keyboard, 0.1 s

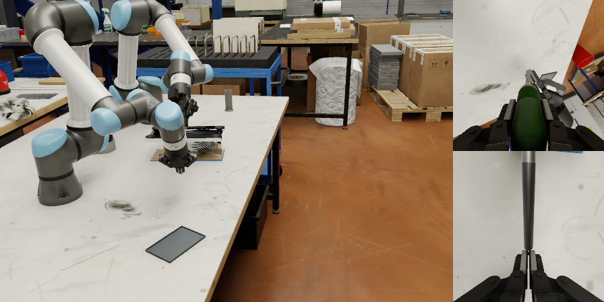R -184 604 1330, -1 85 53, 100 0 2, 2. L -187 494 1472, 1 70 -72, 85 -38 -36, 30. Camera 703, -2 38 92, 100 4 0

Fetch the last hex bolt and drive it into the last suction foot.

R> z15 L> x30
